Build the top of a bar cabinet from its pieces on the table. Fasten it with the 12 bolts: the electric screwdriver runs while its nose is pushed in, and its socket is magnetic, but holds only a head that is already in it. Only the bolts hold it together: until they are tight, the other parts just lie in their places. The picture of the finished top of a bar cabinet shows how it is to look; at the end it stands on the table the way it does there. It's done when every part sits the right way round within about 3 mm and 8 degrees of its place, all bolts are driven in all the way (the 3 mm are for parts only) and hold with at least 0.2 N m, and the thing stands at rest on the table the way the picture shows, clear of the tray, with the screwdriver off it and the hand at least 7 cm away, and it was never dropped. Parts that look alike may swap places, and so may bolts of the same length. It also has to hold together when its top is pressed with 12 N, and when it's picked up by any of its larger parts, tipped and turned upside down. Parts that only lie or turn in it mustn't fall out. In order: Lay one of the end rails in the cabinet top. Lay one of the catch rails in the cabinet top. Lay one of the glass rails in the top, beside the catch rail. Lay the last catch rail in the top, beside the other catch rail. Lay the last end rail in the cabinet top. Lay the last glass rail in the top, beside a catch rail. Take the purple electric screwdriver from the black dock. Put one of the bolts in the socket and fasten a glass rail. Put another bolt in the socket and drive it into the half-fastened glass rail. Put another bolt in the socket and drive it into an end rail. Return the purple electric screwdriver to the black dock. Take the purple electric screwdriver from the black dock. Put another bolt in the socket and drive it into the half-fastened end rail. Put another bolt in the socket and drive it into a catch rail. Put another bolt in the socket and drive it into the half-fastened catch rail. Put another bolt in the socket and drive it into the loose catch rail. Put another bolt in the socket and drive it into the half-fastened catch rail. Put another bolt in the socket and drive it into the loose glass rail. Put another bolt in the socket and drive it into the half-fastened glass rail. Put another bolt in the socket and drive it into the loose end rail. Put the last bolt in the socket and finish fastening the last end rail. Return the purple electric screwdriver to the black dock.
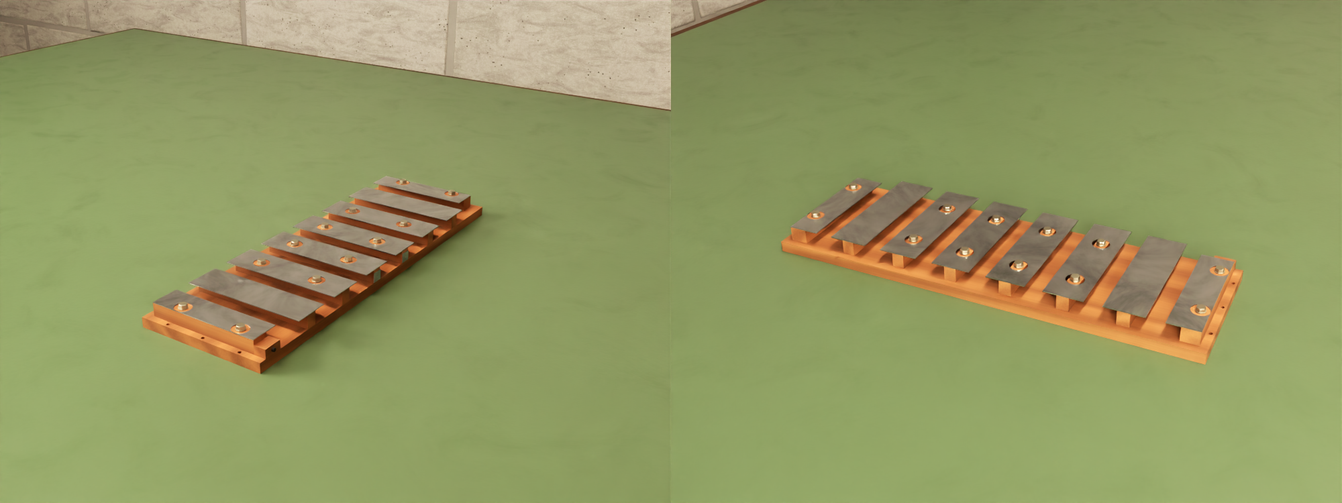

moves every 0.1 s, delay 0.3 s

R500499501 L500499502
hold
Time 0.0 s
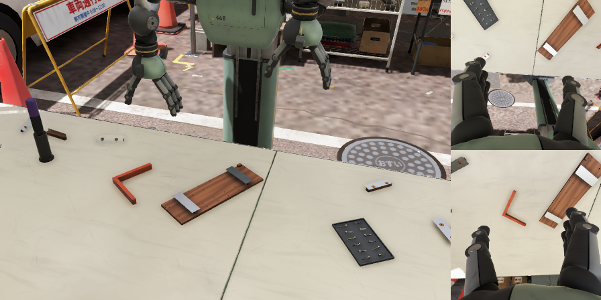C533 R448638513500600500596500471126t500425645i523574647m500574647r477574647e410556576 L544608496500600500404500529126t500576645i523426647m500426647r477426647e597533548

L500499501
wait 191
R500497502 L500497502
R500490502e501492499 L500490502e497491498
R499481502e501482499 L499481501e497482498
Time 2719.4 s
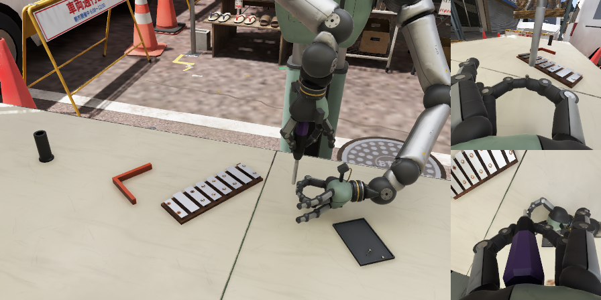C533 R548645475494599510594502534021t500479644i523587642m500517645r477578645e518551533 L547684474400501498498499600000t500508628i523419643m500495630r477416643e659641533

Lr500502501
hold
hold
hold
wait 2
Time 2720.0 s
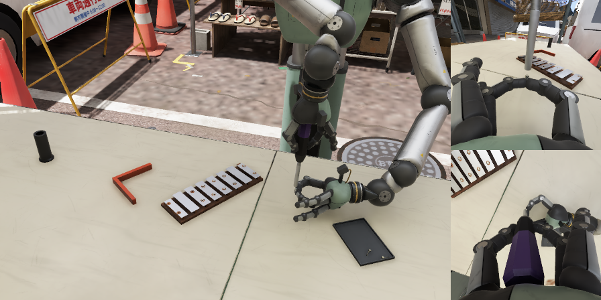C533 R548646474494599510594502534021t500479644i523587642m500517645r477578645e520552533 L547684474400499498498499600000t500508628i523422645m500495630r477421645e657642533

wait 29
Lm500506496
hold
hold
hold
hold
hold
hold
hold
hold
hold
hold
hold
hold
hold
hold
R499499502500503500500
R500500502500506500500
R501501502500509501500
R501501501500510501500
R501500501500509501500
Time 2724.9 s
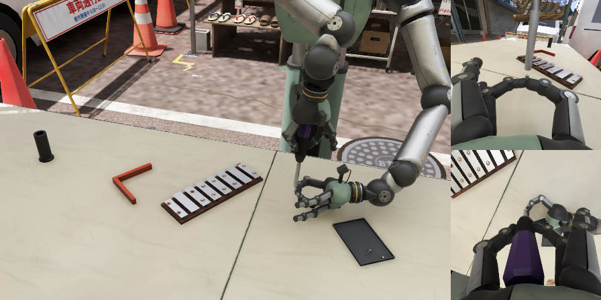C533 R548646474495599510595502532021t500479644i523587642m500517645r477578645e520553533 L547684474400499498498499600000t500508628i523422645m500495630r477421645e657642533

R501499502500507501500
R500499502
hold
hold
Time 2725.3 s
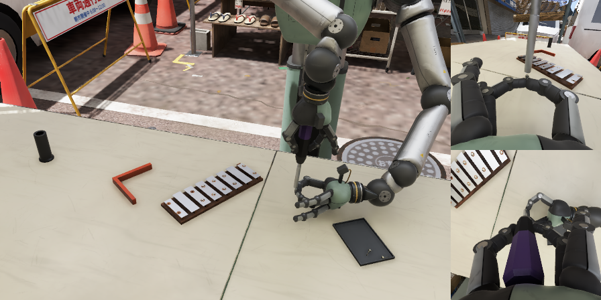C533 R549647474494599511598504518021t500479644i523587642m500517645r477578645e521555532 L547684474400499498498499600000t500508628i523422645m500495630r477421645e657642533

hold
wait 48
R500499502499503500500
R500501502499506500500
R500502502
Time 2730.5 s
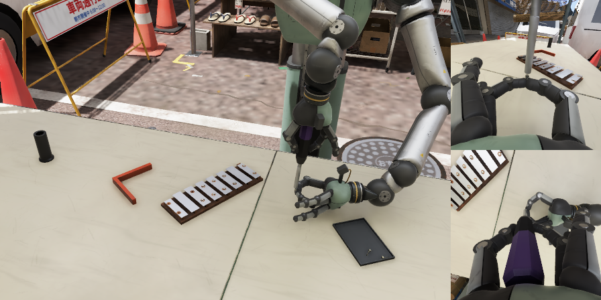C533 R549648474494599511599504516021t500479644i523587642m500517645r477578645e521555532 L547684474400499498498499600000t500508628i523422645m500495630r477421645e657642533

R499503501
hold
L500498502
hold
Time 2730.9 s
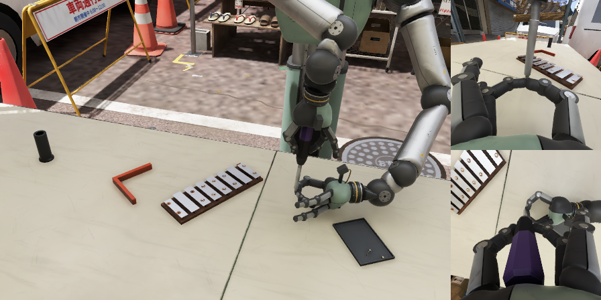C533 R549648474495599510599504511021t500479644i523587642m500517645r477578645e521556532 L547684474400499498498499600000t500508628i523422645m500495630r477421645e657642533

hold
hold
hold
hold
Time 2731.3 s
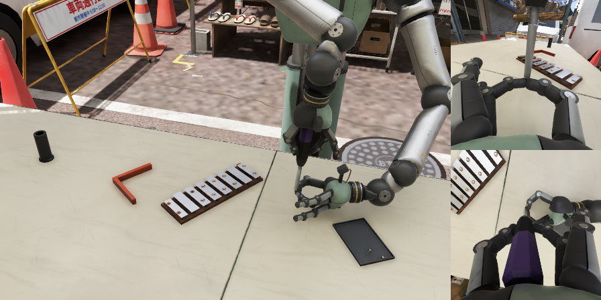C533 R549649474495599510599504511021t500479644i523587642m500517645r477578645e521557532 L547684474400499498498499600000t500508628i523422645m500495630r477421645e658642533

hold
hold
hold
Lm500506495
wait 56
Lm500507495
R499498502
R499496501 Lt500498500
hold
hold
Lm500506495
L499500501t500496498i500499500m500504498
Lm500505498
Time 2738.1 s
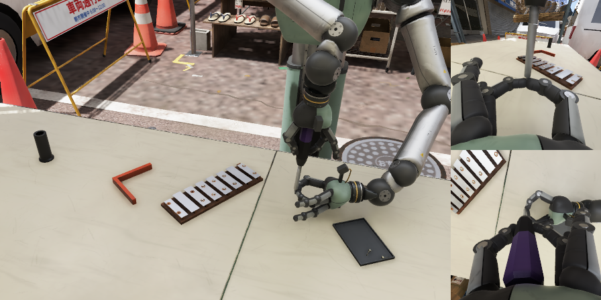C533 R549649474495599510599504511021t500479644i523587642m500517645r477578645e521556532 L547684474400499498498499600000t500508629i523422645m500496629r477421645e658642533

Li500501500
Lt500497498i500501500
L500498502
hold
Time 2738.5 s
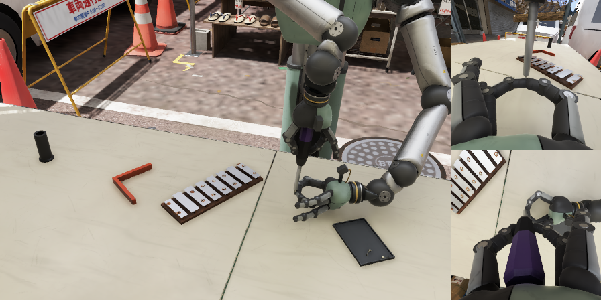C533 R549649473495599510599504511021t500479644i523587642m500517645r477578645e521556532 L547684474400499498498499600000t500507629i523422645m500496630r477421645e657642533

Lt500497498
L499499501m500505497
R499497502
R499495502
R499494503
R499494503
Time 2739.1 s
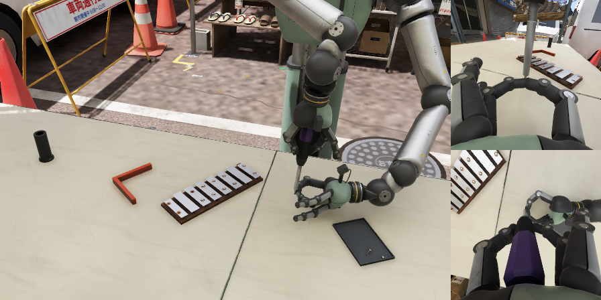C533 R549648473495599510599504511021t500479644i523587642m500517645r477578645e521556532 L547684474400499498498499600000t500507629i523422645m500496630r477421645e658642533

R499494501
R499495501
hold
R499498502
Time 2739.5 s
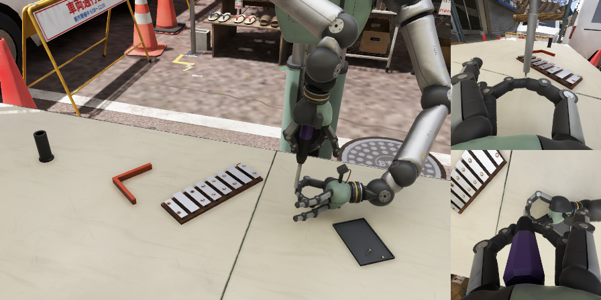C533 R549647473495599510599504511021t500479644i523587642m500517645r477578645e521555532 L547684474400499498498499600000t500507629i523422645m500496630r477421645e658642533

hold
hold
hold
hold
hold
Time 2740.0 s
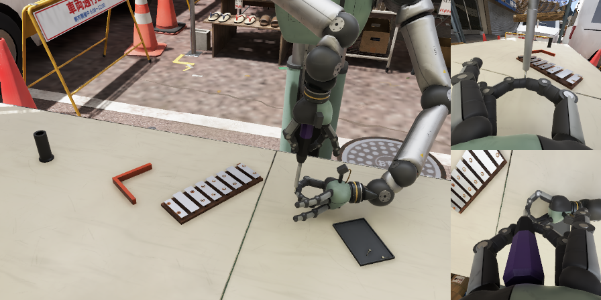C533 R549646473495599510599504511021t500479644i523587642m500517645r477578645e521555532 L547684474400499498498499600000t500507629i523422645m500496630r477421645e657642533

hold
hold
hold
hold
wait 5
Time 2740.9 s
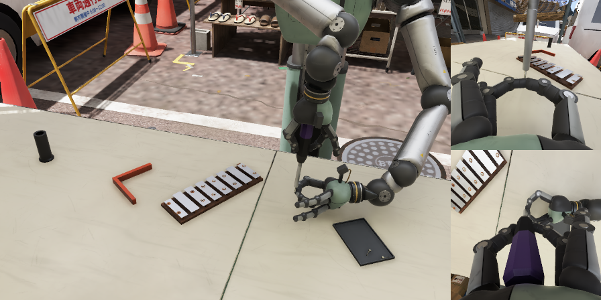C533 R549646473495599510599504511021t500479644i523587642m500517645r477578645e521555532 L547684474400499498498499600000t500507629i523422645m500496630r477421645e657642533

hold
hold
hold
hold
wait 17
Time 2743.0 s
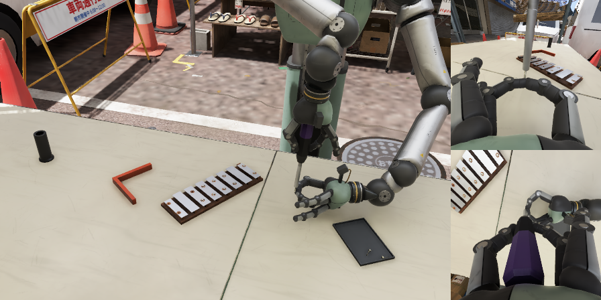C533 R549646473495599510599504511021t500479644i523587642m500517645r477578645e521555532 L547684474400499498498499600000t500507629i523422645m500496630r477421645e657642533

hold
hold
hold
hold
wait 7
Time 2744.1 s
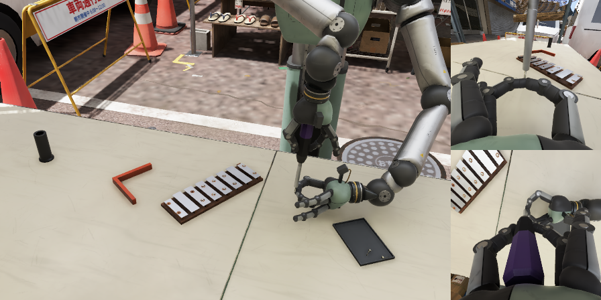C533 R549646473495599510599504511021t500479644i523587642m500517645r477578645e521555532 L547684474400499498498499600000t500507629i523422645m500496630r477421645e657642533

hold
hold
hold
hold
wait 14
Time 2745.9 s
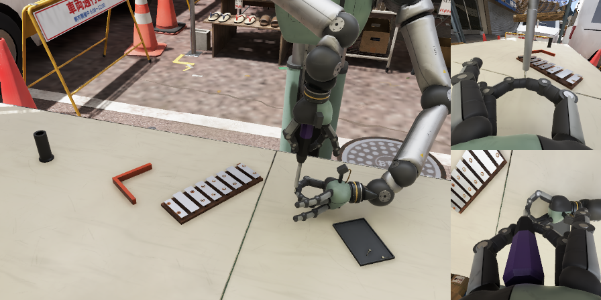C533 R549646473495599510599504511021t500479644i523587642m500517645r477578645e521555532 L547684474400499498498499600000t500507629i523422645m500496630r477421645e657642533

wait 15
Lt500499499i500493497m500502498r500493496
Lt500503500i500486492m500496500r500486492
Lt500505500i500482489m500493500r500481487
Lt500505500m500494501r500484488
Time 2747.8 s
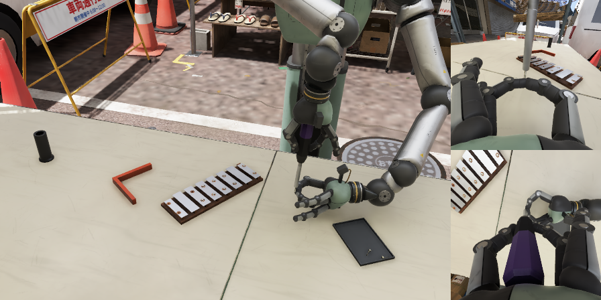C533 R549646473495599510599504511021t500479644i523587642m500517645r477578645e521555532 L547684474400499498498499600000t500507629i523422645m500496630r477421645e658642533

Li500489492r500489491
Li500492494
hold
R499498502 L501499502
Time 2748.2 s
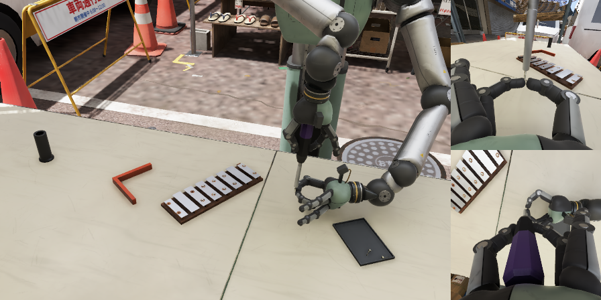C533 R549646473495599510599504511021t500479644i523587642m500517645r477578645e521555532 L547684474400499498498499600004t500511629i523404634m500490630r477401632e658642533

R496497502 L504500502
R490496502 L508499500500500498500
R482495503500499500500 L516495495503499493500
R475495506500497500500e483492503 L523491490506499488500
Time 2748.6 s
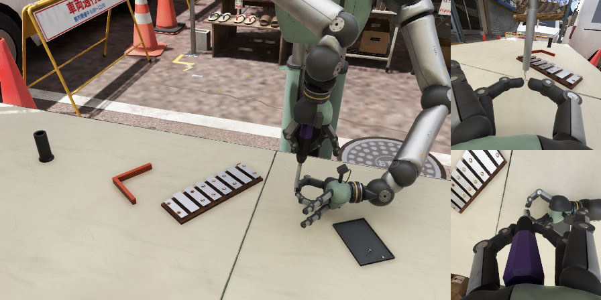C533 R549646473495599510599504511021t500479644i523587642m500517645r477578645e521555532 L547684474400499498498499600005t500512629i523397629m500489631r477398629e658642533

R467497509500495499500 L529492483510498480500
R460499512500493499500 L532492475513497474500
R454501514501490499500 L534493470515494469500
R451503515501488499500 L534495469516491465500e503460468
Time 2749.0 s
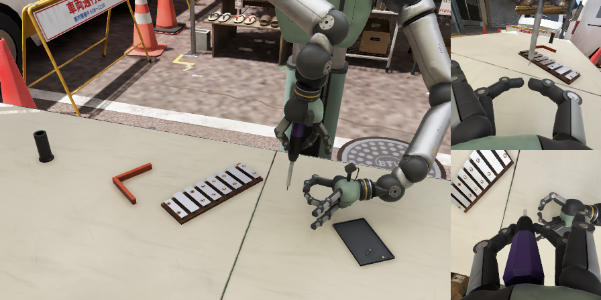C533 R540645474495599510599504514021t500479644i523587642m500517645r477578645e512551533 L556683470401513497496493600005t500512629i523397629m500489631r477398629e667637532

R451504515501488499500 L535498468515489464500
R453504514501488499500 L535500467514487464500
R454506513500488499500e474496512 L533502468512485464500
R455506513500488499500 L530501468510484465500
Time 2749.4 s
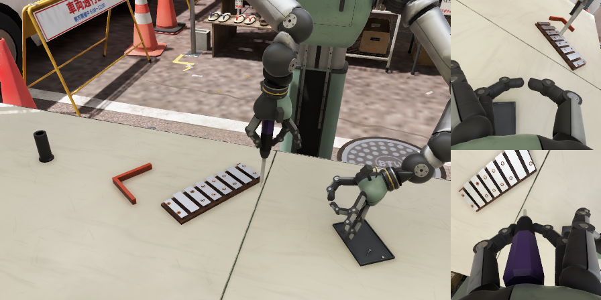C533 R520646479495599510596502530021t500479644i523587642m500517645r477578645e494548538 L572682457418558496477475594005t500512629i523397629m500489631r477398629e670621520

R452506515501488499500e471506513 L529501470507483465500
R452506515501488499500 L527503475505484468500
R453507514501488499500e474510512 L522507480502486473500
R457506511500489500500 L516510486500489480500
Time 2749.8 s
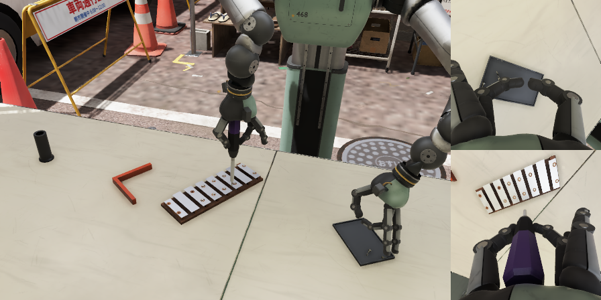C533 R500650484494599510588500547021t500479644i523587642m500517645r477578645e481548544 L588684442459591495443479580006t500512629i523397629m500489631r477398629e654607506

R467509510500492500500 L510512493500494488500
R478509508500494500500 L506511498500498494500
R488509505500496500500e495512500
R495508503500498500500
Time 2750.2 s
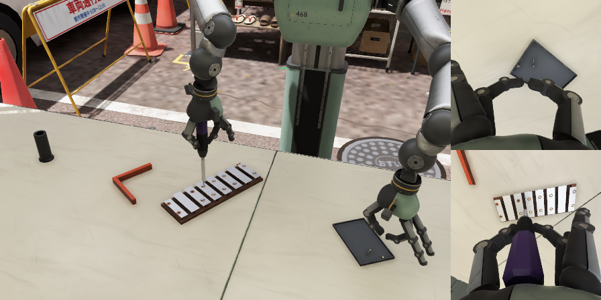C533 R480654489494599510579499561021t500479644i523587642m500517645r477578645e471550549 L597687434494600495425499566006t500512629i523397629m500489631r477398629e634599501

R500506502
R502503501e500510496
R501501502
R499500502
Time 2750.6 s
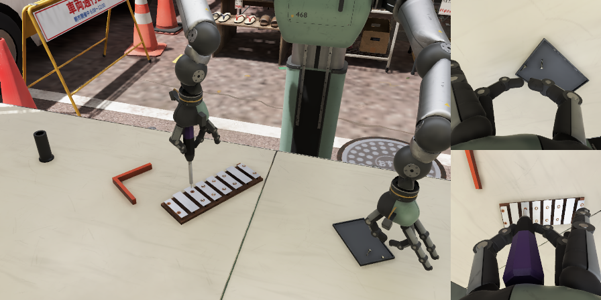C533 R475658490494599510576498565021t500479644i523587642m500517645r477578645e468554550 L599690433497600495425501566006t500512629i523397629m500489631r477398629e632600501

hold
L501499503
hold
hold
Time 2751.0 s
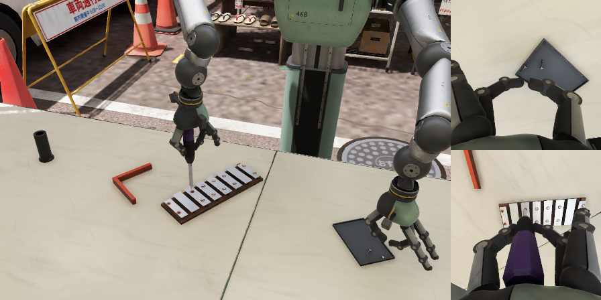C533 R475660490494599510576498565021t500479644i523587642m500517645r477578645e467556550 L598690433497600495425501566006t500512629i523397629m500489631r477398629e631600501

hold
hold
hold
hold
hold
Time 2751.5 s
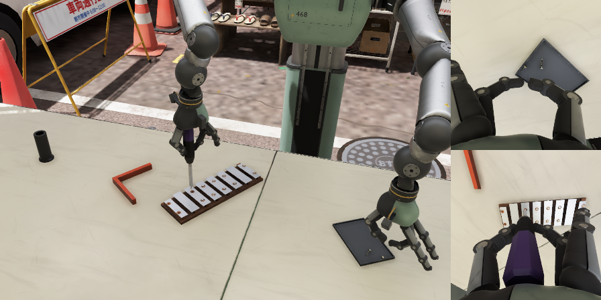C533 R475659490494599510576498565021t500479644i523587642m500517645r477578645e467556550 L598690433497600495425501566006t500512629i523397629m500489631r477398629e631600501

hold
hold
hold
hold
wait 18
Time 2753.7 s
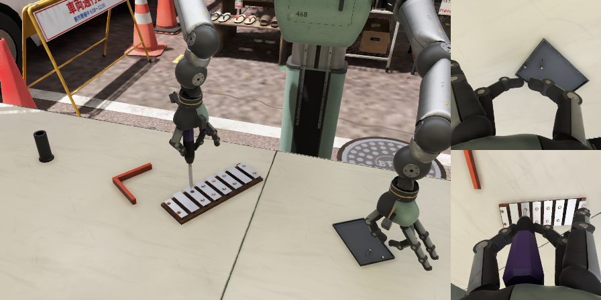C533 R475659490494599510576498565021t500479644i523587642m500517645r477578645e467556550 L598690433497600495425501566006t500512629i523397629m500489631r477398629e631600501

hold
hold
hold
hold
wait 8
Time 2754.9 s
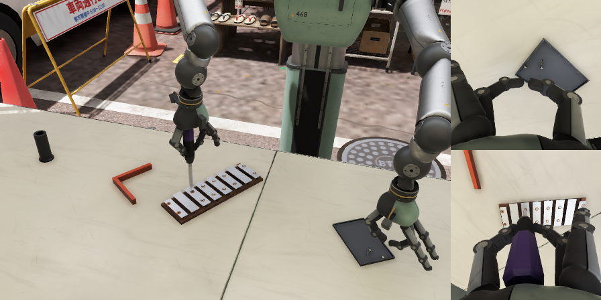C533 R475659490494599510576498565021t500479644i523587642m500517645r477578645e467556550 L598690433497600495425501566006t500512629i523397629m500489631r477398629e631600501

hold
hold
hold
hold
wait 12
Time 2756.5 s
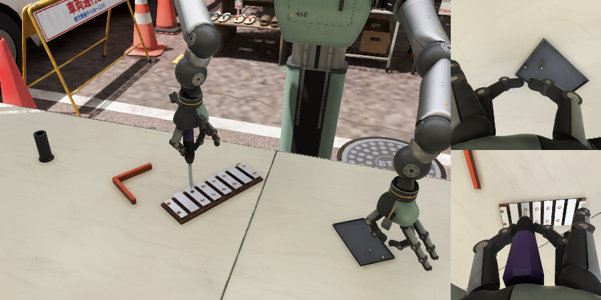C533 R475659490494599510576498565021t500479644i523587642m500517645r477578645e467556550 L598690433497600495425501566006t500512629i523397629m500489631r477398629e631600501

hold
hold
hold
hold
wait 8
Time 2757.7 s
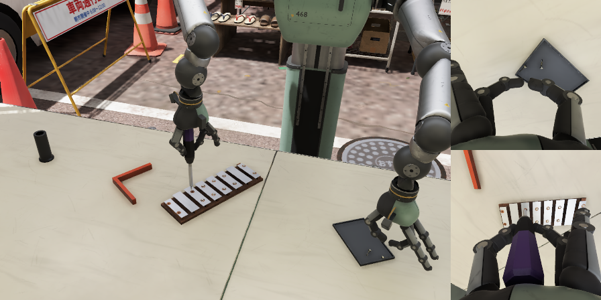C533 R475659490494599510576498565021t500479644i523587642m500517645r477578645e467556550 L598690433497600495425501566006t500512629i523397629m500489631r477398629e631600501

hold
L501501502500499500500t500499500m500502499r500500501
L500504501500498500500t500497499i500503502m500505498r500504503
L500508501499498500500t500496498i500507506m500506497r500506505
L499513500499498499500t500500501i500499499m500499501r500499499
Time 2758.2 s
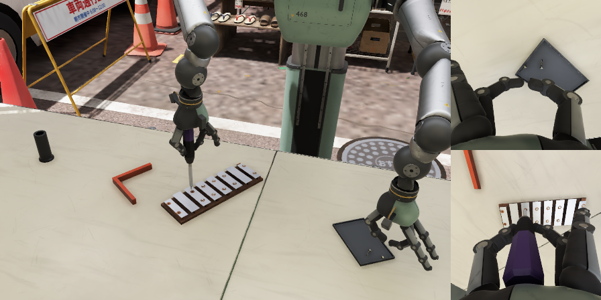C533 R475659490494599510576498565021t500479644i523587642m500517645r477578645e467556550 L599690433497600495424501565005t500512629i523397629m500490630r477397629e631600501

L499512495498498500500t500501501r500493494e464500504
L499509497e469500505
L502511505500499500500r500496496e481502504
L502509508r500499499
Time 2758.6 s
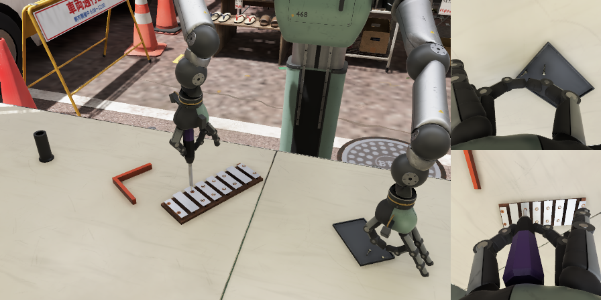C533 R475659490494599510576498565021t500479644i523587642m500517645r477578645e467556550 L598696431497600493422502563001t500511628i523399631m500492630r477401632e622600502

L503505507501500499500
L502499504
hold
hold
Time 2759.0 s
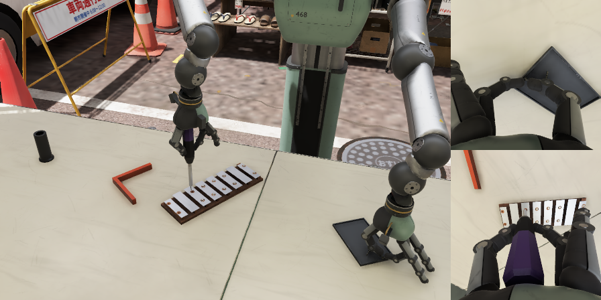C533 R475659490494599510576498565021t500479644i523587642m500517645r477578645e467556550 L598700431498600494422502562003t500511629i523397629m500490631r477397629e617601503

hold
hold
hold
hold
hold
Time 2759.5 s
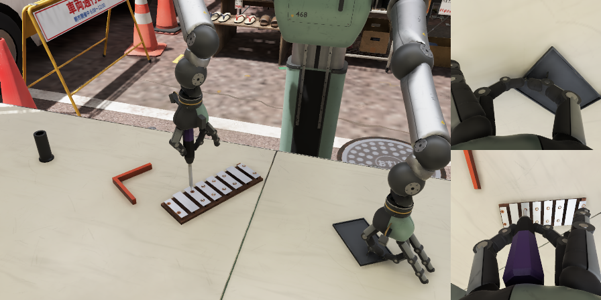C533 R475659490494599510576498565021t500479644i523587642m500517645r477578645e467556550 L598700431498600494422502562003t500511629i523397629m500490631r477397629e616601503

Le505504500
hold
L502500504
L501500504e504503501
L501500505
L502500504
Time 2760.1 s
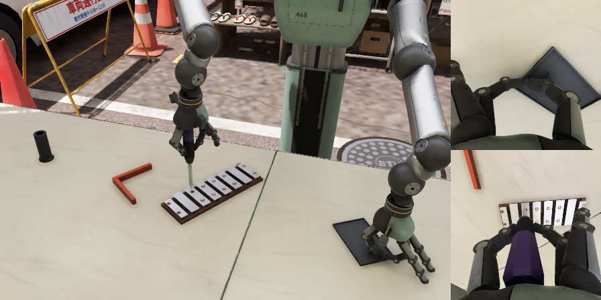C533 R475660490494599510576498565021t500479644i523587642m500517645r477578645e467556550 L598700431498600494422502562003t500511629i523397629m500490631r477397629e618602503

L502501504
L501501504e502504501
L501498504e499500500
L501497504
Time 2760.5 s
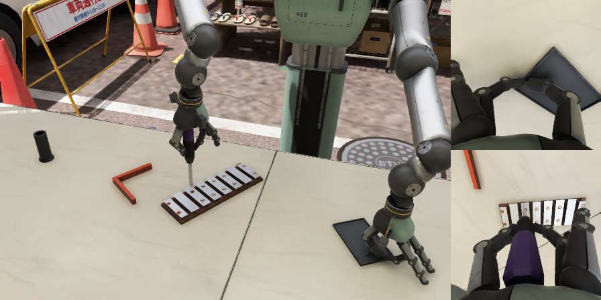C533 R475659490494599510576498565021t500479644i523587642m500517645r477578645e467556550 L598701431498600494422502562003t500511629i523397629m500491630r477397629e619602503

hold
hold
hold
hold
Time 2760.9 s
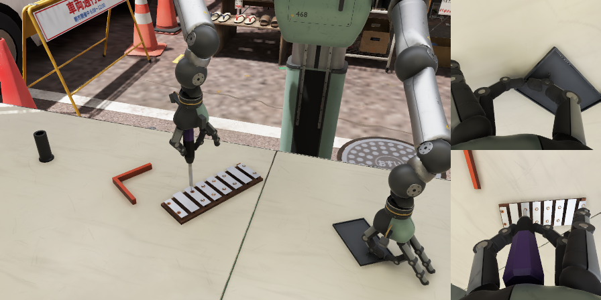C533 R475659490494599510576498565021t500479644i523587642m500517645r477578645e467556550 L598701431498600494422502562003t500511629i523397629m500491630r477397629e619602503

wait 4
L501498505m500500501
L501499506
L501499507e509508501
L501500508
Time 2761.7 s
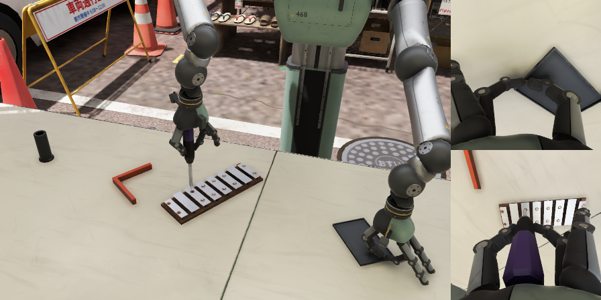C533 R475659490494599510576498565021t500479644i523587642m500517645r477578645e467556550 L598701431498600494422502562003t500511629i523397629m500490630r477397629e619603503

L501500509
L500500511
L499500514
L499499515
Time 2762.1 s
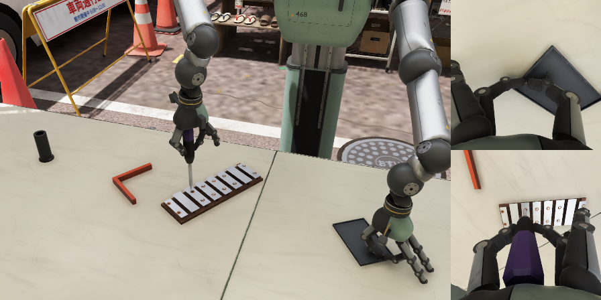C533 R475659490494599510576498565021t500479644i523587642m500517645r477578645e467556550 L598701432498600494422502563003t500511629i523397629m500491631r477397629e625606504

L499497514
L499497513m500500499
L499497512
L499496510
